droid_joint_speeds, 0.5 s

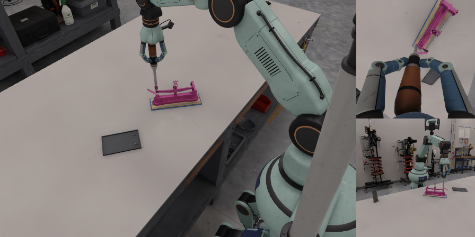R joints 8 39 61 1 68 -145, 616 -91 226, 4 -1 -100, -73 68 -4, 22, tips 0 -25 145, 14 7 143, -14 6 144. Torso joints 253. Base. Camera -19 567 836, 42 -54 -73, -79 -61 -1

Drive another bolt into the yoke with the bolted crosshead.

[0.00, 0.00, 0.00, 0.00, -0.01, 0.00, 0.95, 0.000, 0.000, 0.000, 0.000, 0.000, 0.000, 0.000, 0.000, 0.000, 0.000, 0.000, 0.000, 0.000]
